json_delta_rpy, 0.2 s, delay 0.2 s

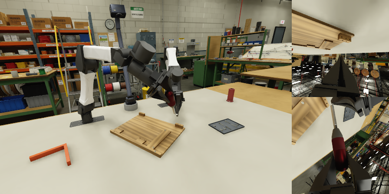R 450 51 977, 45 67 -59, -27 73 63, 35. L 367 150 841, 67 -41 -62, 60 79 12, 1. Camera 891 -222 1161, -88 34 -33, 38 93 -5

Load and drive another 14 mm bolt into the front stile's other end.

{"right": {"grip": 0.33}, "left": {"position": {"x": -0.8, "y": -1.0, "z": -0.1}, "grip": 0.00}}
